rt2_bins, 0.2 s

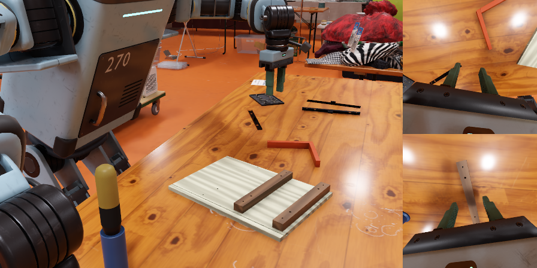R 432 -637 64, 0 0 -100, 30 -95 0, 58. L 408 311 157, 0 0 -100, -34 -94 0, 44. Base. Camera 681 -824 471, -39 84 -37, 91 41 -2

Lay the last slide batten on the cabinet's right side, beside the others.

0 128 127 123 128 128 128 154 128 128 128 128 128 128 154 128 128 128
